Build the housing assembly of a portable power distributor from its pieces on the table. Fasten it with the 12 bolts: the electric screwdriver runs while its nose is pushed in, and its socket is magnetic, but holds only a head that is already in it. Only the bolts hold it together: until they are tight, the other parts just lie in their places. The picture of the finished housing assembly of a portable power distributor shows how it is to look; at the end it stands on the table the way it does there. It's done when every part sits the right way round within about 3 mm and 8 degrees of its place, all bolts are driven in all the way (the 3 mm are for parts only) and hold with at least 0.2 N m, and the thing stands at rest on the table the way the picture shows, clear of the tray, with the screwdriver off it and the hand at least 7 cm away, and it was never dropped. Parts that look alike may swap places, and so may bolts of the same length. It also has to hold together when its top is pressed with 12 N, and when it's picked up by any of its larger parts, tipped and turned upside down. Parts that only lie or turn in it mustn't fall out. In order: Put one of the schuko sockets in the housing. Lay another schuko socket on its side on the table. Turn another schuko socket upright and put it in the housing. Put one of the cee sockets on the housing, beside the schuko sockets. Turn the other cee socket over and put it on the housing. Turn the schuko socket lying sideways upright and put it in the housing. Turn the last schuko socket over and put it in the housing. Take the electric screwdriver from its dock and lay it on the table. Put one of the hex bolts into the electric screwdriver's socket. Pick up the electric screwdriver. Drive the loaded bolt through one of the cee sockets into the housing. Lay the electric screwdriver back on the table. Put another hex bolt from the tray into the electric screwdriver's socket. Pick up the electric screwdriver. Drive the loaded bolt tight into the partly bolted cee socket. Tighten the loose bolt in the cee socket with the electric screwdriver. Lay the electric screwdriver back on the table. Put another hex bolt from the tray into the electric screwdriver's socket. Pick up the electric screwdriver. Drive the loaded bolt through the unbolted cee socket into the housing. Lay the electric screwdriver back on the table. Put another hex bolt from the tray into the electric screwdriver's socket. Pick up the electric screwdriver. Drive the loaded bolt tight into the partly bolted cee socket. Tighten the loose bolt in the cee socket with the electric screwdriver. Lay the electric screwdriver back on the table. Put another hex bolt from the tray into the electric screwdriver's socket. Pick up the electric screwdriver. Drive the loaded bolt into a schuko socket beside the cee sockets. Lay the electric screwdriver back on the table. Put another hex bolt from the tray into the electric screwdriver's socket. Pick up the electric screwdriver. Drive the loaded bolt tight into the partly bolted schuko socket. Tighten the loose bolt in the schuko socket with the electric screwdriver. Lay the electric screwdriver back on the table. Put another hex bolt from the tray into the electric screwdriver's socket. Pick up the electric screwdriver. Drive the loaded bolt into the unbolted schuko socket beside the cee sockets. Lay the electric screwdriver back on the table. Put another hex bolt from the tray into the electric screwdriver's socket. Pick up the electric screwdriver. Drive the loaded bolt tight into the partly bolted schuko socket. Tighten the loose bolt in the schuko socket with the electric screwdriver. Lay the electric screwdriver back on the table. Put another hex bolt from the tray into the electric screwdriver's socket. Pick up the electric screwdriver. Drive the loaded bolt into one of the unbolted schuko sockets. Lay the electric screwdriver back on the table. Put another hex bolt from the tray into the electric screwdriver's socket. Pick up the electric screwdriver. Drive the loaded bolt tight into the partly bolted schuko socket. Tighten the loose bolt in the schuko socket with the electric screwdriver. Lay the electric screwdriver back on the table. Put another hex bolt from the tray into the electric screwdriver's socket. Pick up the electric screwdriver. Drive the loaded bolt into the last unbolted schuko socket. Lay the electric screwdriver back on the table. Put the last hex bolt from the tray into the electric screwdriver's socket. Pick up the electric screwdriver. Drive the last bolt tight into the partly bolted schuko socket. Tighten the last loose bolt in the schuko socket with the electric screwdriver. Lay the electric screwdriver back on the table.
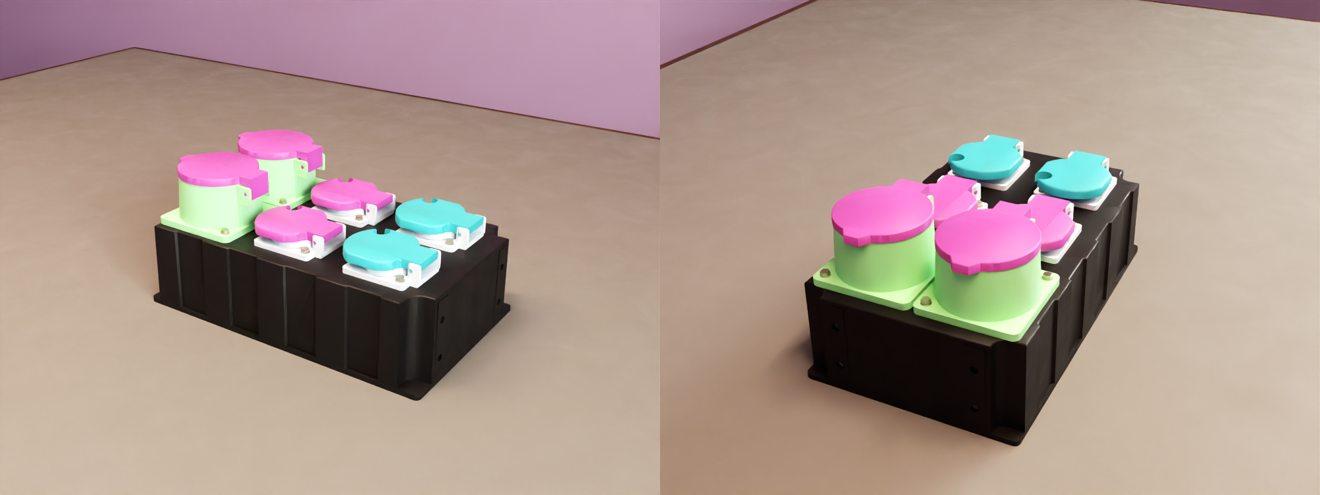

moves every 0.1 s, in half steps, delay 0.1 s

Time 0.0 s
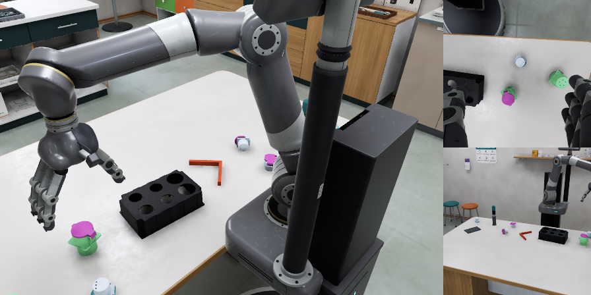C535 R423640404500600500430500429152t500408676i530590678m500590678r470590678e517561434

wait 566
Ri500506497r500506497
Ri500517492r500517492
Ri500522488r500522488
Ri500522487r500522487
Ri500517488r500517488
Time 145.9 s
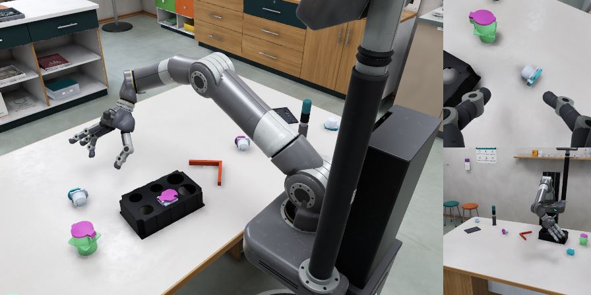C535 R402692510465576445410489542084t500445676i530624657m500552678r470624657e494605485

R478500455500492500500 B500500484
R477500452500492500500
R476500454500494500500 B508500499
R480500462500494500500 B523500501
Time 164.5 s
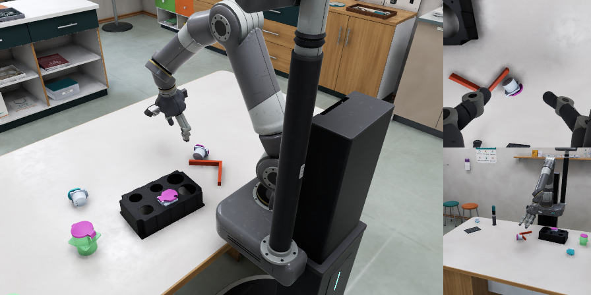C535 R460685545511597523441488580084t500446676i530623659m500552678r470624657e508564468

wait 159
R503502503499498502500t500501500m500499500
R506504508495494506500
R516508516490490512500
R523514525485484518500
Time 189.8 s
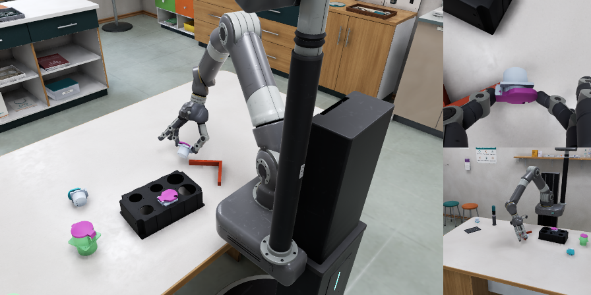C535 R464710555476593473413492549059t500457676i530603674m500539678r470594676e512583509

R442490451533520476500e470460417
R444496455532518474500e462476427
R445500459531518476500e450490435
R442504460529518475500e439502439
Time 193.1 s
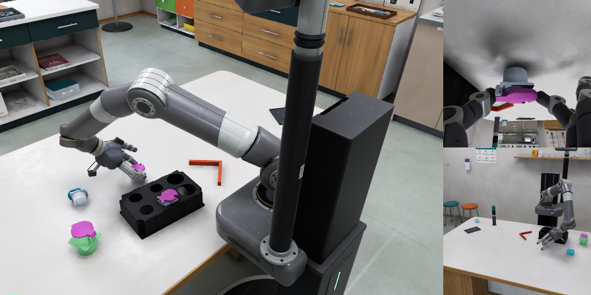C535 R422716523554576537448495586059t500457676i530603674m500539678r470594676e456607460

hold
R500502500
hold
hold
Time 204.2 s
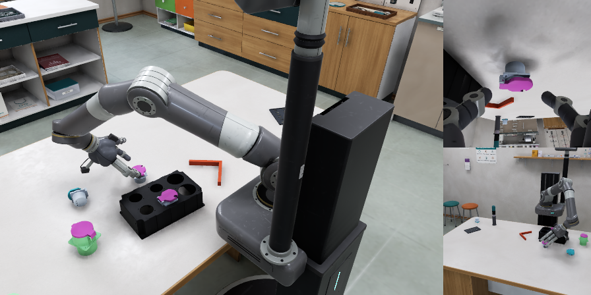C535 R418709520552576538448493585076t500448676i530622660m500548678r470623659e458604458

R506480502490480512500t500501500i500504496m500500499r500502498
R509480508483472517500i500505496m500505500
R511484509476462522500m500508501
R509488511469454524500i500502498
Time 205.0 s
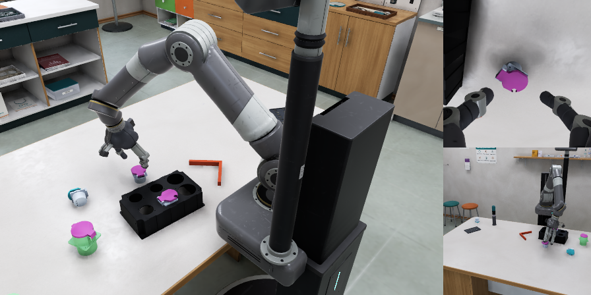C535 R421704523511596524412499547075t500450676i530625657m500548678r470625657e481579469

R508496512467460511500
R505496509471468507500
R504498508479478503500
R503500505487488503500
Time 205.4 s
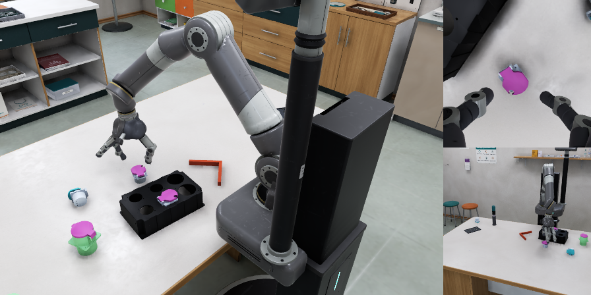C535 R422703524501600504402500520075t500450676i530625657m500548678r470625657e491577481

hold
hold
hold
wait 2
R500500500
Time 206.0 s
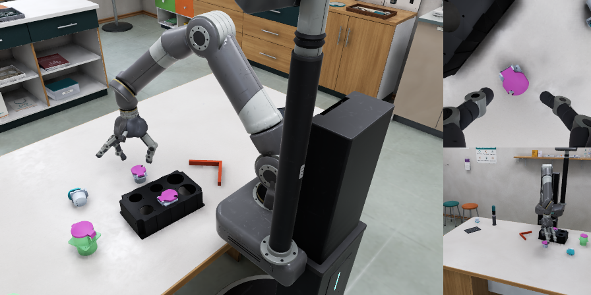C535 R422703525500600500401500517075t500450676i530625657m500548678r470625657e493577485

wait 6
R500502500
R500510500
R500522500
R502536501
R502544501
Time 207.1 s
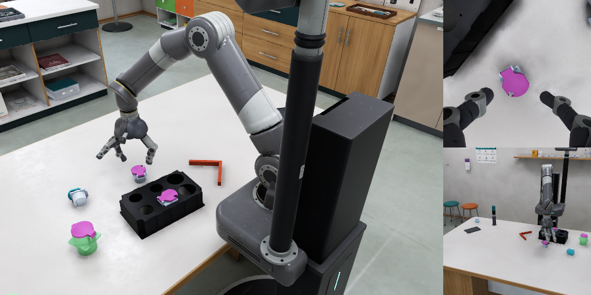C535 R422706525500600500401500517075t500450676i530625657m500548678r470625657e492578485

R502542501
R503534500
R503522500
R503512500
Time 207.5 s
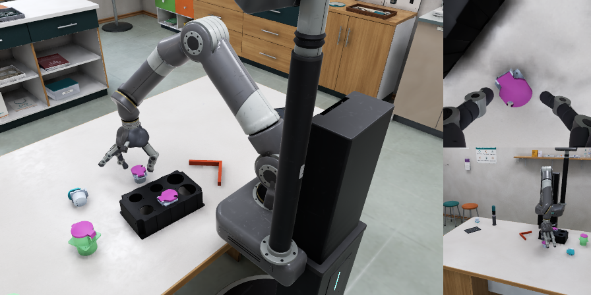C535 R422715525500600500401500517075t500450676i530625657m500548678r470625657e488582488

R502506501
hold
R500500500
Rt500506500m500494500
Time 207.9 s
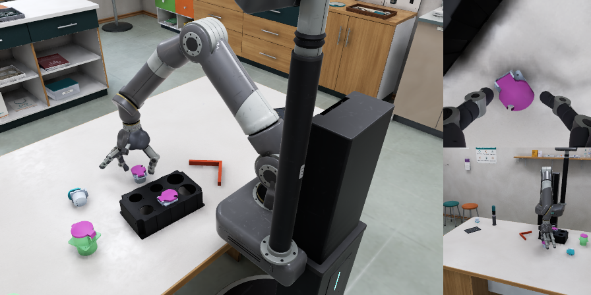C535 R423716525500600500401500517075t500450676i530625657m500548678r470625657e488582488

Rt500512500m500488500
Rt500512500m500488500
Rt500512500m500488500
Rt500503499i500499501m500496499r500499501
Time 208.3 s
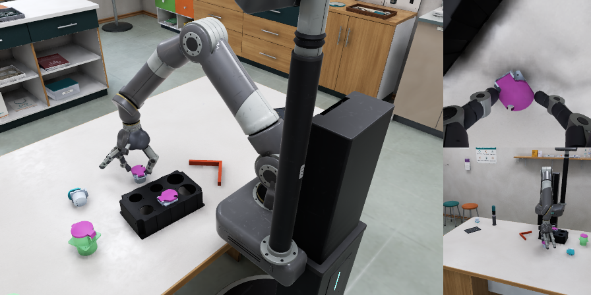C535 R423716525500600500401500517054t500460676i530625657m500537678r470625657e488582488

Rt500506498i500495505m500490497r500495504
Rt500511497i500493506m500482495r500493506
Rt500513497i500493506m500480495r500492506
Rt500514497i500492506m500479495r500492506
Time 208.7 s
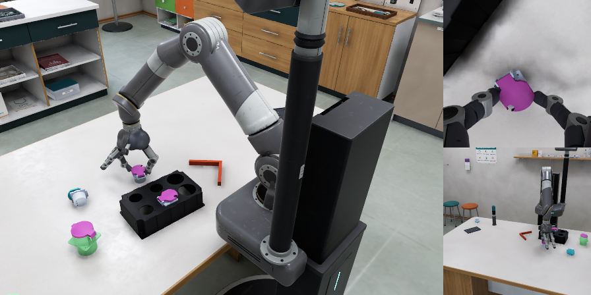C535 R423716525500600500401500517050t500461675i530620661m500535677r470620661e488582488

Ri500492506r500492506
Ri500492506r500492505
Rt500514497i500492505r500492505
Ri500492505r500492505
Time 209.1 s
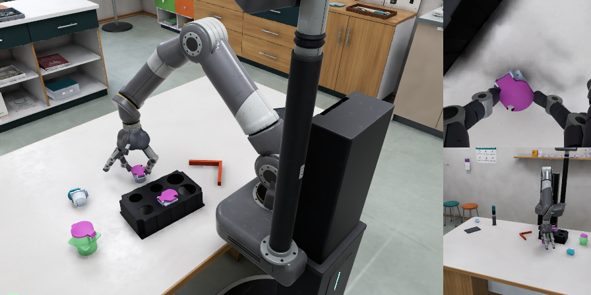C535 R423716525500600500401500517050t500461675i530611668m500534678r470609668e488582488

Ri500493504r500492505
Ri500493504r500492505
Rr500492504
Ri500496502
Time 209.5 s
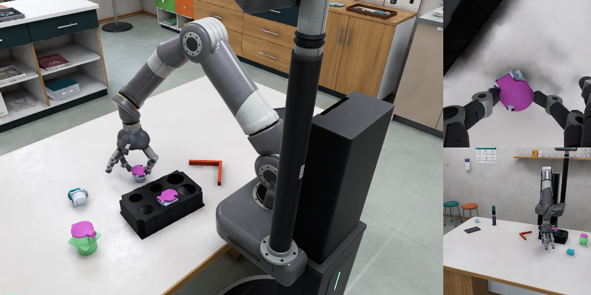C535 R423716525500600500401500517050t500462675i530601674m500535678r470599675e488582488

Ri500497501
Ri500497501r500498501
Ri500497501
Ri500497501
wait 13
R500494500
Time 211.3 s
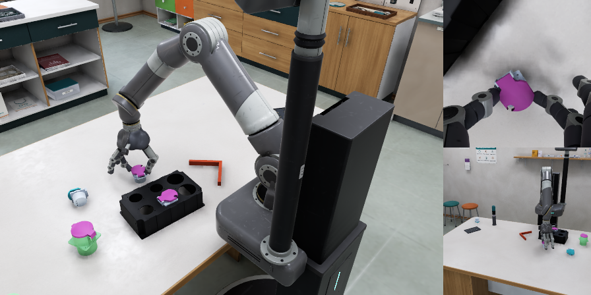C535 R423716525500600500401500517050t500462675i530595676m500535678r470595676e488582488

R500484500
R501468496498502499500
R506448492498508499500
R513432485500516497500
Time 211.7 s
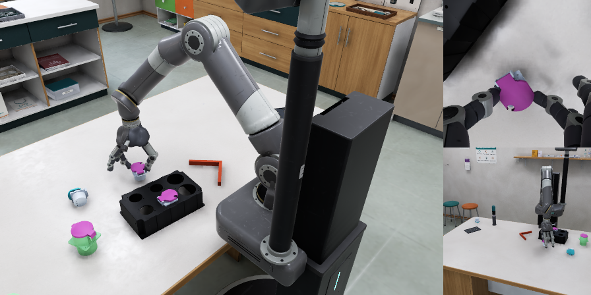C535 R423711524500600500402500518050t500462675i530595676m500535678r470595676e489581487

R522426477498528493500
R524434468496544492500
R531450460493556489500
R537468450492566488500
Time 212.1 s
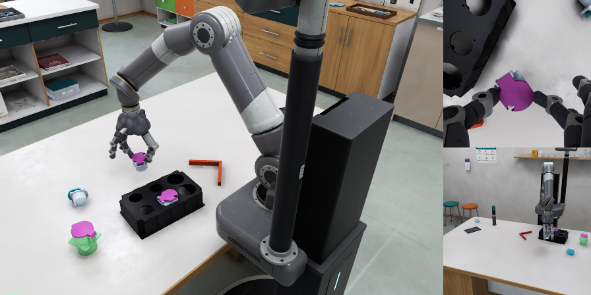C535 R429695517505600496413506549050t500462675i530595676m500535678r470595676e496572478

R541486445490572487500
R544496441487576487500
R549500439488576490500
R549502445488572493500
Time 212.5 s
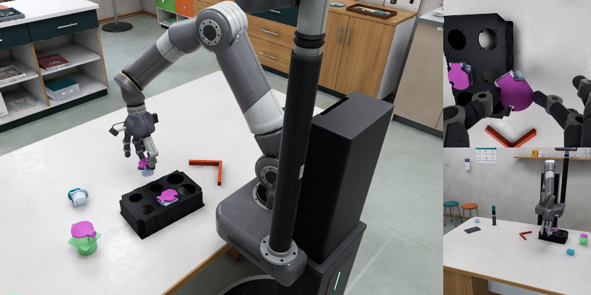C535 R438694504508599485454517587050t500462675i530595676m500535678r470595676e501568472

R544500453487562494500
R533498467488548495500
R521498478491532498500
R512498486496518499500
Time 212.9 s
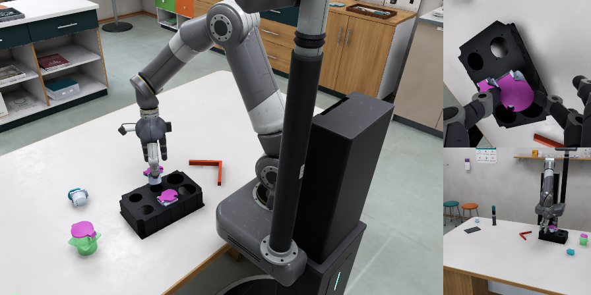C535 R445694497504597476488524596050t500462675i530595676m500535678r470595676e506565469

hold
hold
hold
hold
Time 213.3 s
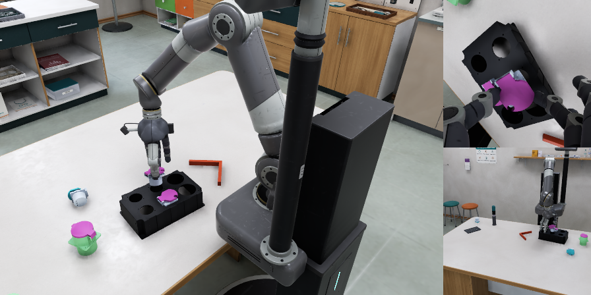C535 R446693495503597474493526596050t500462675i530595676m500535678r470595676e507564469

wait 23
R501500498500502503500
R501506498502504507500
R504514498505506509500
R503518500
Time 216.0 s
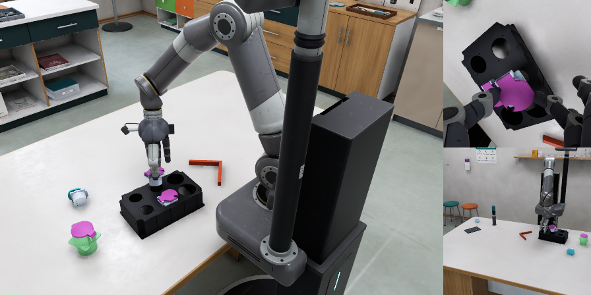C535 R446695495499597476494524597050t500462675i530595676m500535678r470595676e509564468

R503514500
R500508500502502501500
hold
hold
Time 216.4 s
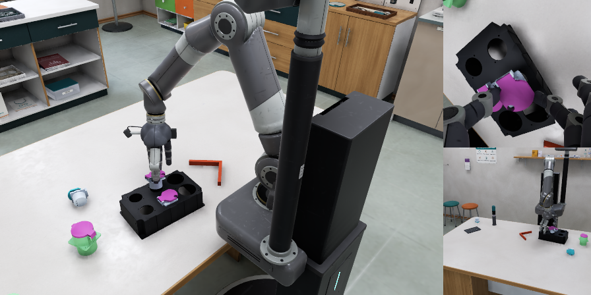C535 R447697495497597477495523597050t500462675i530595676m500535678r470595676e509564468

hold
hold
hold
R500502500
R500506500
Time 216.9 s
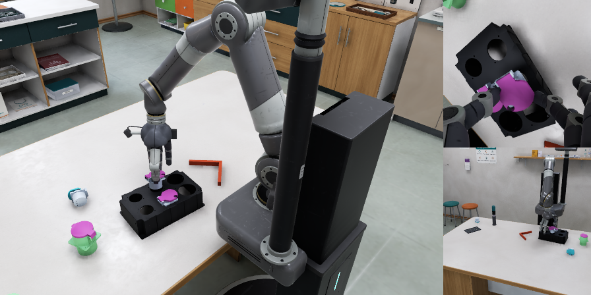C535 R447697495497597477495522597050t500462675i530595676m500535678r470595676e509564468

R500508500
R502508501
R502506501
R500502506
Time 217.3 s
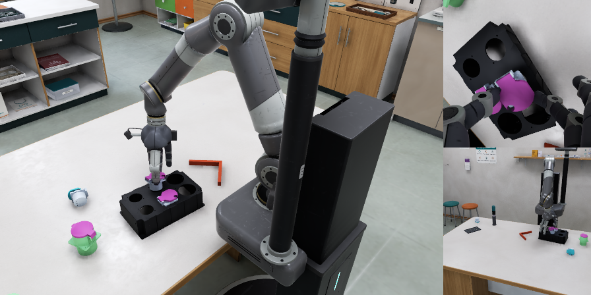C535 R447699495497597477495523597050t500462675i530595676m500535678r470595676e508564469

hold
R499498504503500500500
R500498500507500501500
R501498496513500500500
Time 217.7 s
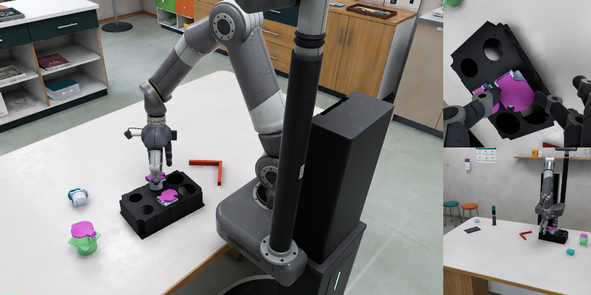C535 R447699496497598479495521598050t500462675i530595676m500534678r470595676e508564469

R500500494517500501500
R498502493517500501500
R500502494518500500500
R500504494518500500500
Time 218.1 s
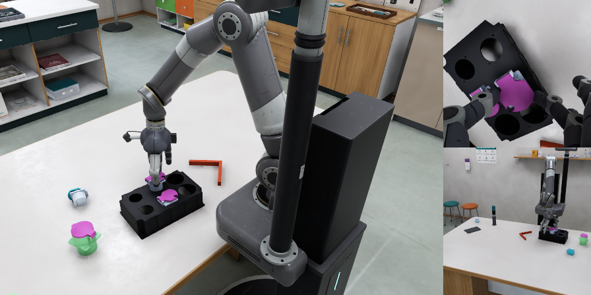C535 R446699495496600492495508600047t500462675i530595676m500532677r470595676e510562463

R501506493517500501500t500515497m500481495
R499506492512500502500
R500506494507500501500
R501506496507498501500t500514497m500480494
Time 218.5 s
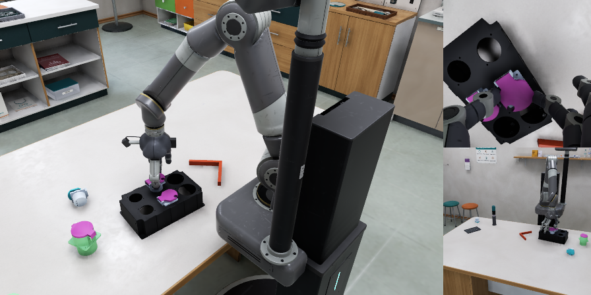C535 R446701493495600501495499600046t500463675i530595676m500533678r470595676e511562460

R501506496
R501502498
hold
hold
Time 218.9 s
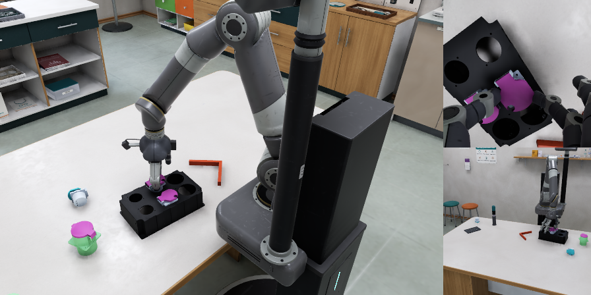C535 R446702493495600503494497600046t500463675i530595676m500533678r470595676e511561460

hold
hold
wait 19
R501502498500502500500
R501506498503504505500
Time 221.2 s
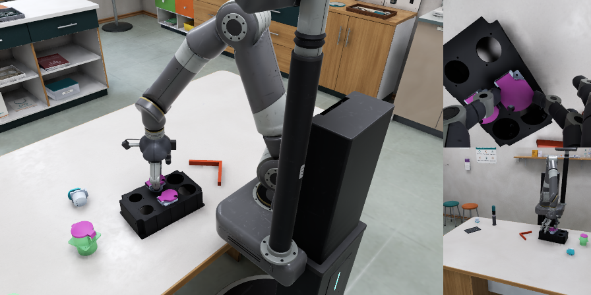C535 R447701493495600503494497600046t500463675i530595676m500533678r470595676e511561460

R503512497505504507500
R501516498503502505500
R500520500
R500516500
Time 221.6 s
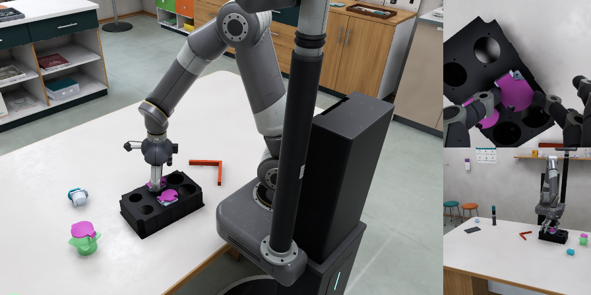C535 R447704493492599506497494600046t500464675i530595676m500533678r470595676e511561459

R500510500
Rt500513497
hold
hold
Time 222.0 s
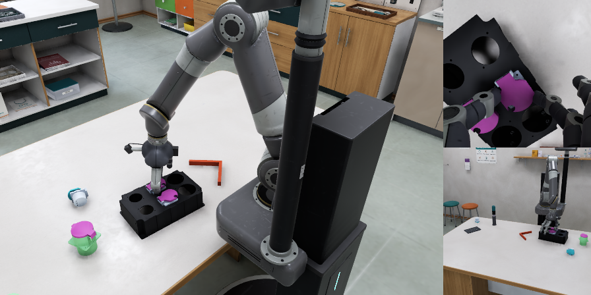C535 R447706493491600505497495600046t500464675i530595676m500533678r470595676e510562460

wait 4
Rt500511498m500481495
R500504500t500505499m500491498
R500502500t500499500m500501500
Rt500498500m500501500
Rt500497500m500502500
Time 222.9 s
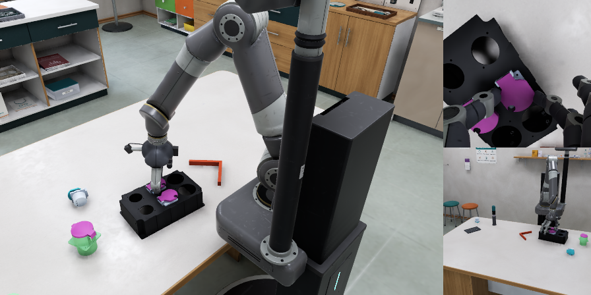C535 R447706493492600505497495600048t500464675i530595676m500534678r470595676e510562460

R500496500t500495500m500503500
R500488500t500492501i500511494m500506500r500511494
R498472499i500517491m500506500r500517491
R498456499t500497501i500517490m500504500r500520488
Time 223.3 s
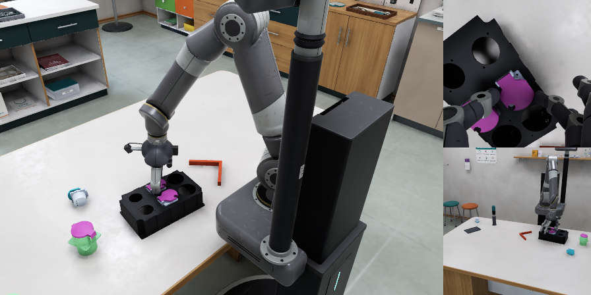C535 R447704493492599505497494600058t500458675i530600673m500539678r470600674e512561459

R499454502t500499500i500515490r500516489
R500460503i500513490r500512491
R502476501i500510492r500509493
R500490500i500507495
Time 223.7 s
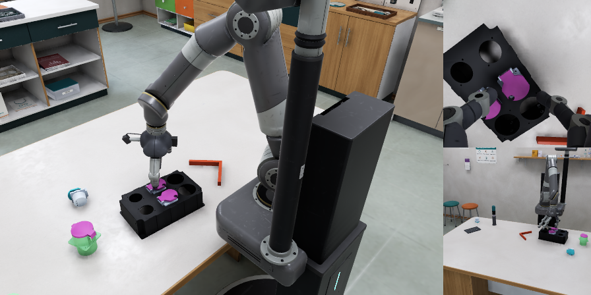C535 R446695493491599506497494600063t500456676i530617663m500542678r470619662e518559457

Rr500502498
hold
Rr500502498
Rr500503497
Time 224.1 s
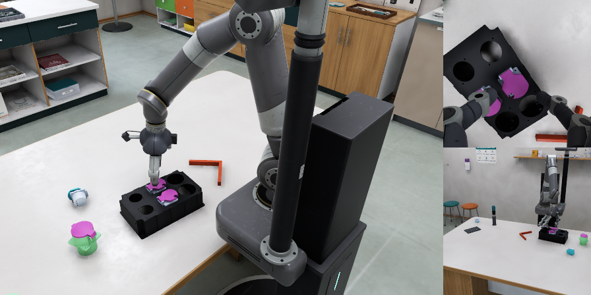C535 R446694493491599506497494600063t500456676i530625657m500542678r470622660e519559457

hold
hold
Rr500504496
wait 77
R498500499t500495500m500505500
R494500492500492500500t500491500m500509500
R486500483500482500500
R475502471501470498500
R462502458500456497500
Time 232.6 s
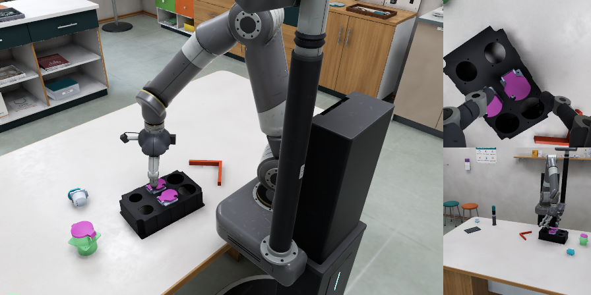C535 R445694491491599505490494599076t500450676i530624657m500549678r470622659e518559457

R448502444498442496500
R440504434498434496500
R438502430500428497500
R438500427500426497500
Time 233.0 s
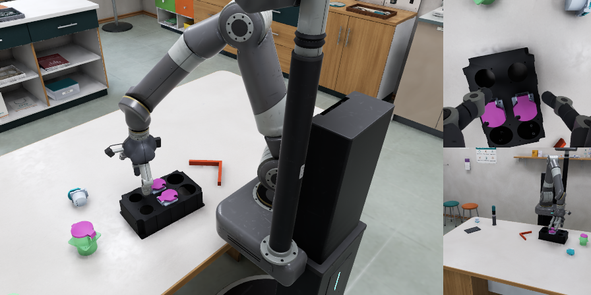C535 R434695479493600502451495587080t500447676i530624657m500550678r470622659e511561457

R435500428498428496500
R431500429500428497500
R430500431501426498500
R433502431503428497500
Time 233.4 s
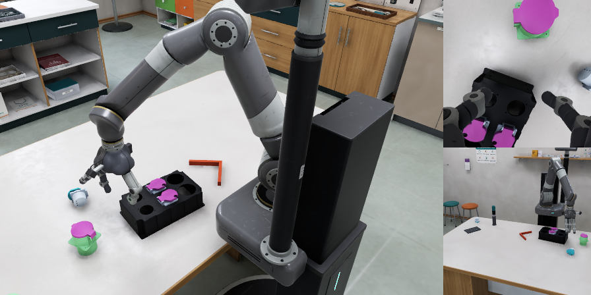C535 R418695461496600498408497540080t500447676i530624657m500550678r470622659e498567457

R434506432503430497500
R438508437501432498500
R447504445501440498500
R459500455503454500500
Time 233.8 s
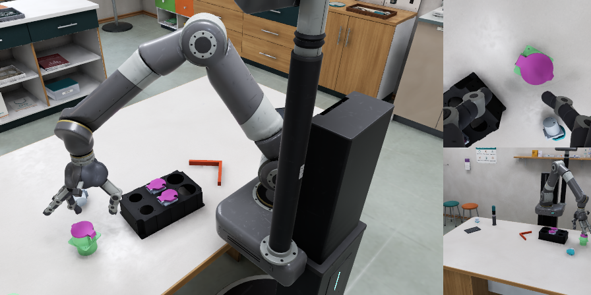C535 R406696448500600499400499493080t500447676i530624657m500550678r470622659e488572457

R470500467502468501500
R480502480499480502500
hold
R498500499
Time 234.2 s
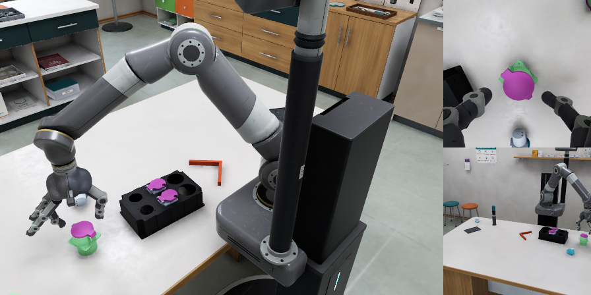C535 R399696441500600499406500467080t500447676i530624657m500550678r470622659e482576456

hold
hold
hold
hold
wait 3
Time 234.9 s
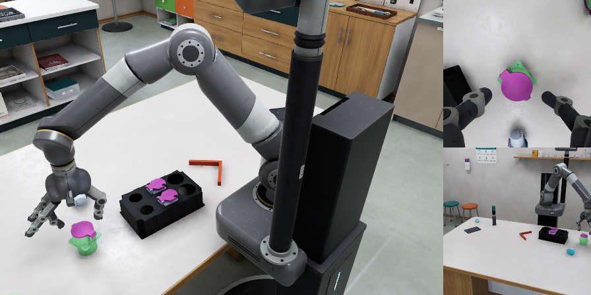C535 R398696440500600499406500466080t500447676i530624657m500550678r470622659e482576456

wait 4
R500504500
R499512502
R499526502503498500500
R497538500
R497540497
